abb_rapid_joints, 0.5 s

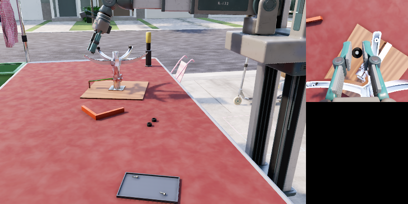R joints 13 91 110 110 15 -69 147, 808 -119 231, 43 14 -89, 31 -95 -1, 18. Torso joints 694. Base. Camera 783 1169 456, -19 -91 -36, -98 20 0
MoveAbsJ [12.8,90.9,109.6,109.6,14.5,-68.6,146.5], vmax, fine, tool0;
g_MoveTo 17.7;
Set_torso [694.0];
Set_base [0.0,0.0,0.0];

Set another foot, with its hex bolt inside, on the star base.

MoveAbsJ [15.1,90.6,118.4,118.4,15.0,-68.1,145.1], vmax, fine, tool0;
g_MoveTo 13.3;
